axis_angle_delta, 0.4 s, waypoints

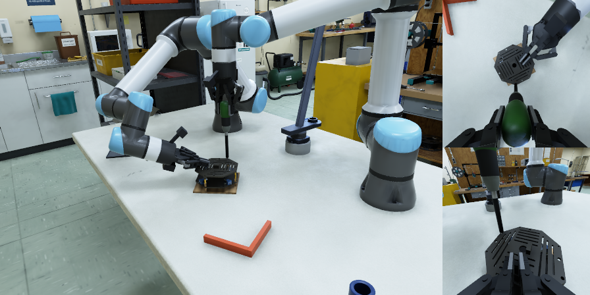R 447 -3 841, -86 30 -41, 35 94 -5, 6. L 342 -5 1007, 1 -1 -100, 36 -93 1, 36. Camera 917 860 1295, -50 -78 -38, -83 55 -5

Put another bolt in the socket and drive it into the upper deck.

right position: 0.0 0.0 -0.5; rotation: -0.56 -0.82 0.13 0.7; gripper: 0.8
left position: 0.0 0.0 -0.6; rotation: 0.29 0.96 0.03 0.4; gripper: 2.6
